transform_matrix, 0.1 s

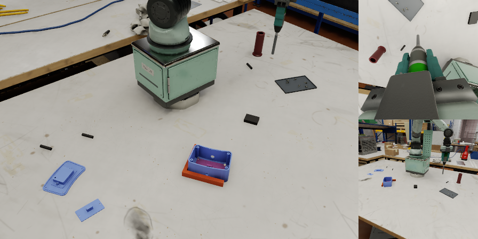R 177 351 289, 0 1 -100, 50 -87 -1, 35. Camera 875 -688 816, -59 48 -65, 63 78 0
matrix: 0.866 0.500 -0.004 0.177 0.500 -0.866 0.009 0.351 0.001 -0.010 -1.000 0.289; gripper: 0.035

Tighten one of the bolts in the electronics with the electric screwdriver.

matrix: 0.872 0.489 -0.004 0.209 0.489 -0.872 0.001 0.309 -0.002 -0.003 -1.000 0.288; gripper: 0.000
